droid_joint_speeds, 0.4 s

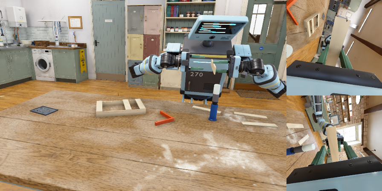R joints 97 49 -56 114 141 -37 36, 470 -44 339, -1 100 -1, 0 1 100, 56. L joints 89 35 -42 105 122 -48 53, 513 24 329, 1 -100 -4, 11 -3 99, 36. Torso joints 347. Base. Camera 1631 -119 491, -93 -22 -31, -23 97 2

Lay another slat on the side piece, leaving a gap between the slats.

[0.00, 0.00, 0.00, 0.00, 0.00, 0.00, 0.00, 0.49, -0.02, -0.05, 0.04, 0.06, -0.05, 0.05, -0.14, 0.76, 0.000, 0.000, 0.000, 0.000]
